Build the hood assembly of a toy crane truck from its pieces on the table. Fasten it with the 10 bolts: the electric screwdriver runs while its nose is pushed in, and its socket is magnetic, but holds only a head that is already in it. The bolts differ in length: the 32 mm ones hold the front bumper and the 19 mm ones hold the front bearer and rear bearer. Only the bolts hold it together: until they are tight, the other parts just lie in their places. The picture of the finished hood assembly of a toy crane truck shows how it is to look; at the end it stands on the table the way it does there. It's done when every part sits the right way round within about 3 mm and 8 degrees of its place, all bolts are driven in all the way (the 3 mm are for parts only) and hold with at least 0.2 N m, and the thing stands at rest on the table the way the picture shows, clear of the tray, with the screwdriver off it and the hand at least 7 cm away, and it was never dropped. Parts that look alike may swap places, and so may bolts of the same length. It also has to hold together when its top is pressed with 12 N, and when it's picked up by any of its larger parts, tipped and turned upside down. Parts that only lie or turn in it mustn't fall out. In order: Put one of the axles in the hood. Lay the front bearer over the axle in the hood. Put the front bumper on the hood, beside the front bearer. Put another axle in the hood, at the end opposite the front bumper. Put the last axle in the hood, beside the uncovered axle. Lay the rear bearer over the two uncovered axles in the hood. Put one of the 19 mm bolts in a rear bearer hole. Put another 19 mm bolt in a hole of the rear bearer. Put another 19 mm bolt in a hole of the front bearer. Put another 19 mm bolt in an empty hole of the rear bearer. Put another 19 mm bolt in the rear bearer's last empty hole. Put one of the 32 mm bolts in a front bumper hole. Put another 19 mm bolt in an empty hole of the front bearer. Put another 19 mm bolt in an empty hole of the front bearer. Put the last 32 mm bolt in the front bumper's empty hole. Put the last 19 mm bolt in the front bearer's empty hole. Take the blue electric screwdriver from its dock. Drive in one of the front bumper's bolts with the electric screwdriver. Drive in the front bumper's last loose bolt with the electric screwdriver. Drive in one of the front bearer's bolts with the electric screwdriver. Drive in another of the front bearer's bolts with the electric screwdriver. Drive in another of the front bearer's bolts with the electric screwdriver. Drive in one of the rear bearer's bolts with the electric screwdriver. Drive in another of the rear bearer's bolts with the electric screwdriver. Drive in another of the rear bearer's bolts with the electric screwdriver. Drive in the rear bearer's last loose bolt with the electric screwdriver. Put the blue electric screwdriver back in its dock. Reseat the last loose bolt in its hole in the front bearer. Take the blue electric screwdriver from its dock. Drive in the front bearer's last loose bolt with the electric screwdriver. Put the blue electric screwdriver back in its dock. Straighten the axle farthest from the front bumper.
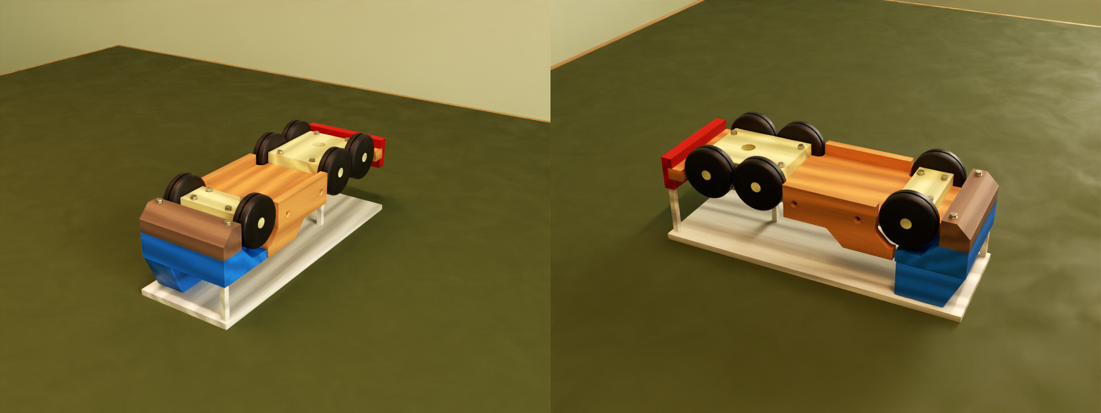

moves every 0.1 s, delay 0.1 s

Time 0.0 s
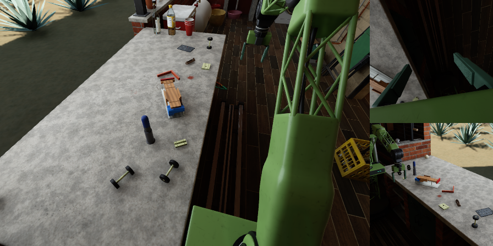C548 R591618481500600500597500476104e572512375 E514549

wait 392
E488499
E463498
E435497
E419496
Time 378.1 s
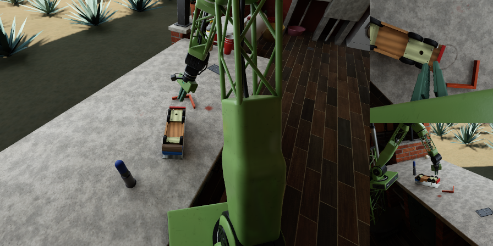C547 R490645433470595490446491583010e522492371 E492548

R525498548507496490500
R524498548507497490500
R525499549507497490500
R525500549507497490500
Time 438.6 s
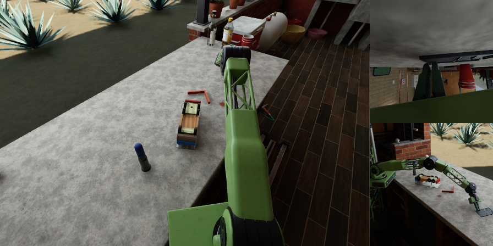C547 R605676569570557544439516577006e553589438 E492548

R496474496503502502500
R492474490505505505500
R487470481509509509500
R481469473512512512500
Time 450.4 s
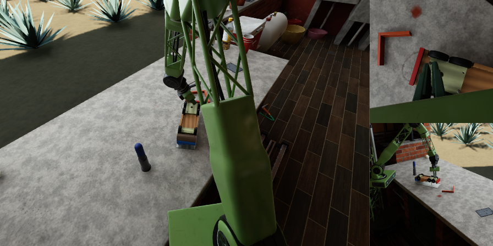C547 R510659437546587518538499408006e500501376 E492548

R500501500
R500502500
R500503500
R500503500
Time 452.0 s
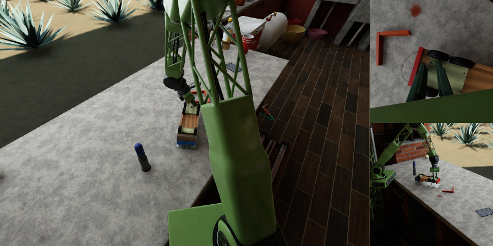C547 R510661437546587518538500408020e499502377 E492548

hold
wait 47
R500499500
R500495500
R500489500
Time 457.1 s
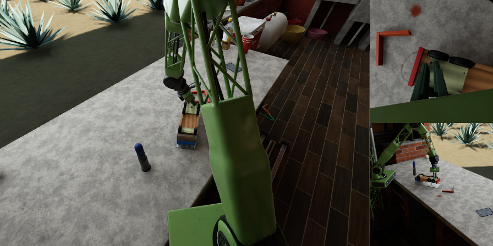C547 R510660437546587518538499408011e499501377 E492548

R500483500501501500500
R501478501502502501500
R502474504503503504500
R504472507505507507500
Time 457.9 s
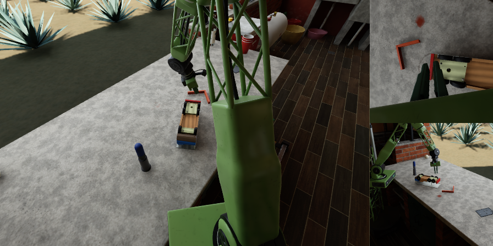C547 R514638445529594520507519402011e515488364 E492548

R515482528508523519500
R516484528508523520500
R517487529508523520500
R518488531509524519500
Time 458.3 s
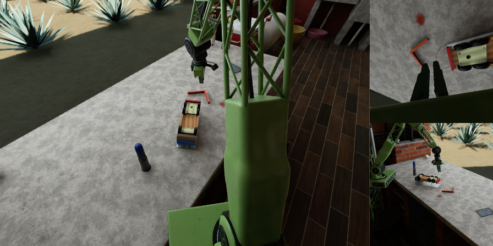C547 R521631458508597524466525410011e527486363 E492548

R520490534510524518500
R522490537511523517500
R526491541512521515500
R529493545513518512500
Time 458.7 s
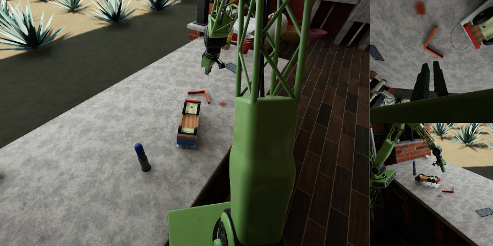C547 R531626474495592539431524432011e537488367 E492548

R532496547514514507500
R533496547514510501500
R533498546513505497500
R533499546512502494500
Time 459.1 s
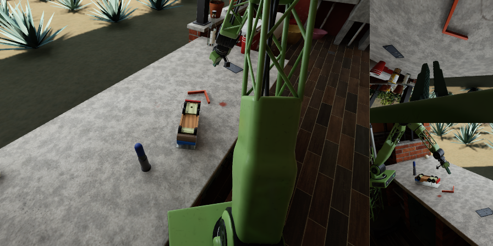C547 R545625495498583556420532449011e544493375 E492548

R534501545514501491500
R533503545514500490500
R533505545512500490500
R533506545510501491500
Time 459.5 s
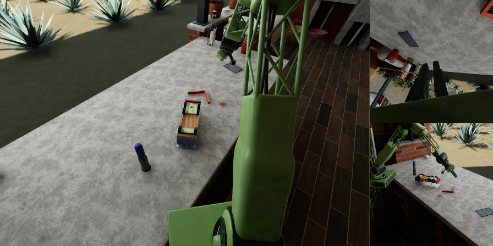C547 R560625515508570571425551458011e549502385 E492548

R532508544509504493500
R533510543510508495500
R534512541511512498500
R533514541512516502500
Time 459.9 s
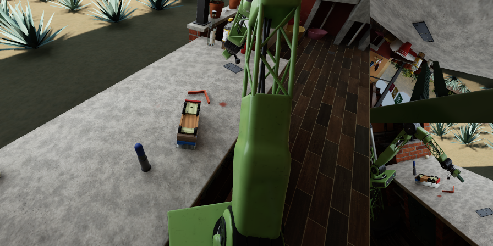C547 R575629534521559578424560475011e553515398 E492548

R532517540512521506500
R531520539511524509500
R530522536511526511500
R529525534511526512500
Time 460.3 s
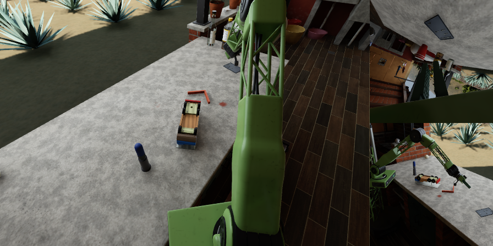C547 R588636549538551577415552508011e555533412 E492548

R527529532510526512500
R525534530509525513500
R522539527508523513500
R519542524507521512500
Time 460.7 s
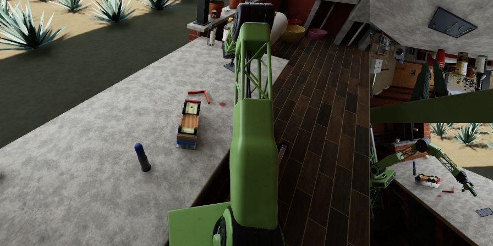C547 R600649563556551565417531547011e556557426 E492548

R515545520505516510500
R510546516503511507500
R506540510502507504500
R501532505501504502500
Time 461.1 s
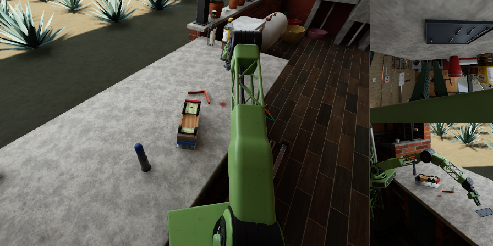C547 R607668570562556555427517566011e557579434 E492548

R500520501500502501500
R500513501
hold
R500501500
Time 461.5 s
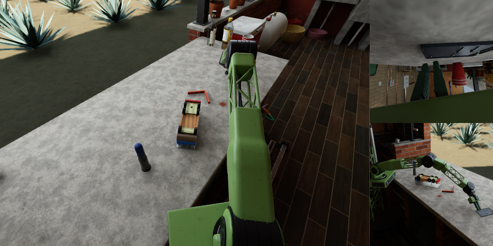C547 R607677571563557553428516568011e557585436 E492548

hold
hold
hold
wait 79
R502501502500501500500
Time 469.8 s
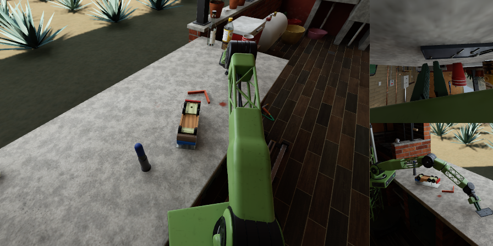C547 R607676571563557553428516568011e557585436 E492548

R505502504500502501500
R510505507500503501500
R512505508500504500500
R510506508500504499500
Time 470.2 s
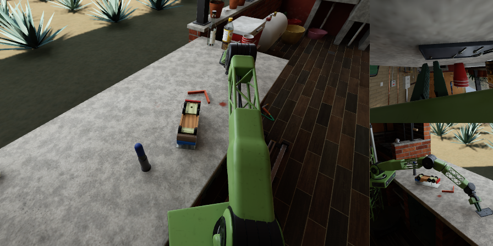C547 R611678574565557550431515571011e558592438 E492548

R507503506500503500500
R504505503
R502505501
R501505501
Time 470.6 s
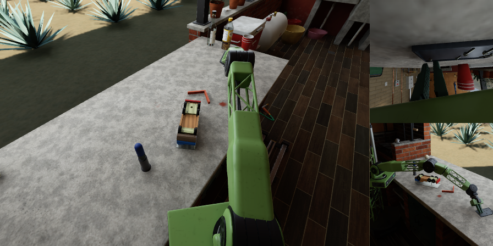C547 R613680575566558549433515573011e559597439 E492548

R500504500
R500502500
hold
R500501500
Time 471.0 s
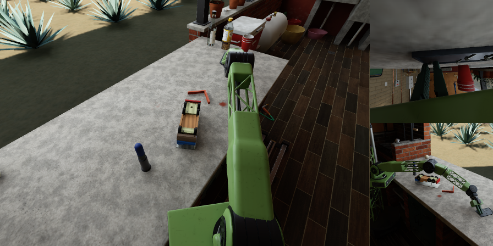C547 R613681576566557549433515573011e559598439 E492548

R500501500500500500489
hold
hold
hold
hold
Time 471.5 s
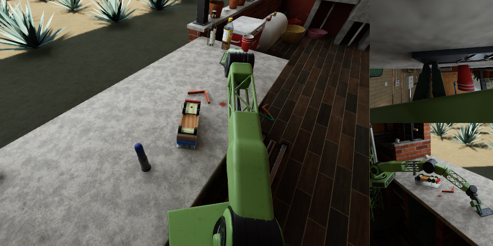C547 R613681576566557549433515573006e559598439 E492548

hold
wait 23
R500497500
R500492500
R500484500
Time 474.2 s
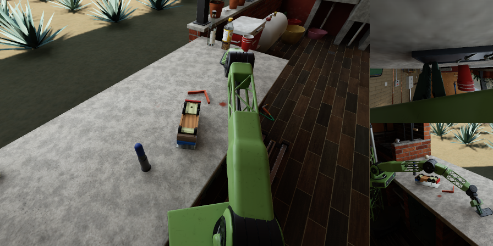C547 R613679576566557549433515573006e559597439 E492548

R500478500500500499500
R498474498500499499500
R495472494500497498500
R490470487498493497500
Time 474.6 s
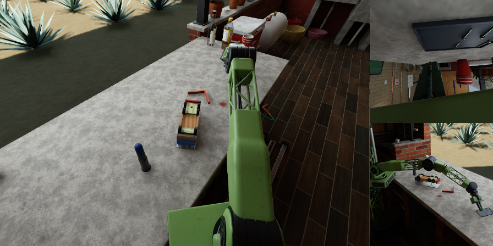C547 R612669574566556550432517571006e558587437 E492548

R484469480496490496500
R478469473495487496500
R473474469494484496500
R471477465494481496500
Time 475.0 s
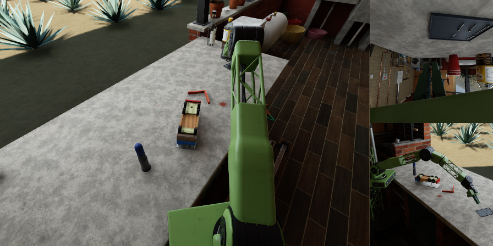C547 R603656564559555559421526555006e556561428 E492548

R469481462493480497500
R468484460492480499500
R466488459492480501500
R466490458492482504500
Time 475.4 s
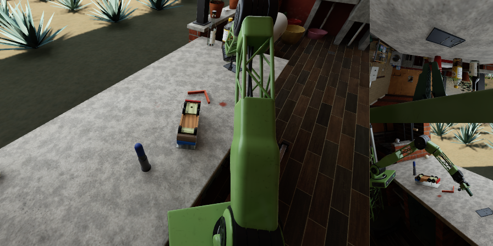C547 R589648546541560569409533526006e554536414 E492548

R465492458492485507500
R465493458493489510500
R465494456493493513500
R466495455493498515500
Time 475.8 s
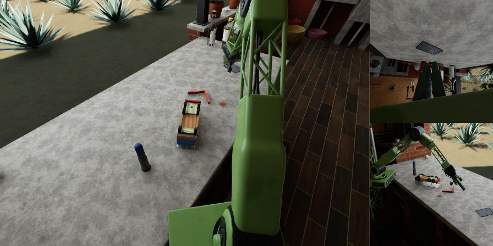C547 R572644525518572567402519507006e553519401 E492548

R466496455494501514500
R468498457494502515500
R471499461493500516500
R473500462491498517500
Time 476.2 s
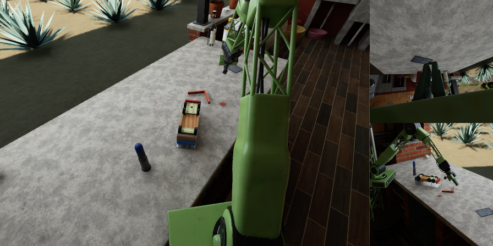C547 R558642507502581559400497507006e550508391 E492548

R470500458490498517500
R468499454489497515500
R466499453488494511500
R466500453488490507500
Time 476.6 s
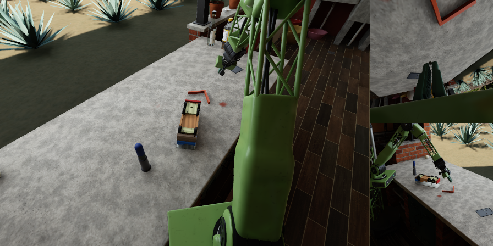C547 R544642486483588545402480502006e549500382 E492548

R466501452487486503500
R467502452486482500500
R468503452485480497500
R470502452484479494500
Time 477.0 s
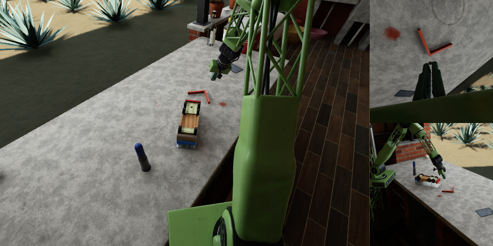C547 R532642467476594524404480483006e544495376 E492548

R470502451484478491500
R472504451483478489500
R473505452483478487500
R475506453483478485500
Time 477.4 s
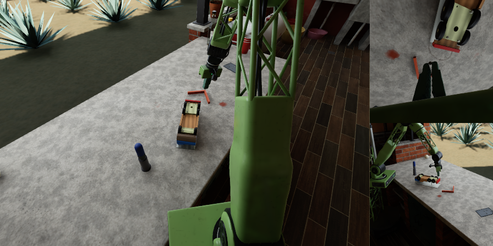C547 R520644445489599494411487456006e532493373 E492548

R477507454484478483500
R480508458485478481500
R482510462487480481500
R484513469489482483500
